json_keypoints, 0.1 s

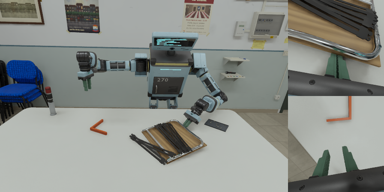R 441 -605 267, 1 2 -100, 95 -30 0, 30. L 535 51 19, 35 -65 -68, -87 -49 2, 2. Base. Camera 1504 -263 654, -92 3 -38, 3 100 2
{"right": {"points": [440.2, -607.4, 386.6, 417.3, -597.3, 266.6, 465.1, -612.5, 266.7]}, "left": {"points": [493.2, 128.8, 100.5, 525.4, 45.9, 19.1, 544.3, 56.5, 18.7]}, "base": [0.0, 0.0, 0.000]}

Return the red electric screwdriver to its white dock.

{"right": {"points": [438.8, -557.6, 379.5, 416.6, -549.5, 259.2, 466.4, -556.2, 260.1]}, "left": {"points": [493.5, 128.7, 102.5, 526.8, 45.8, 21.7, 544.3, 55.6, 21.3]}, "base": [0.0, 0.0, 0.001]}
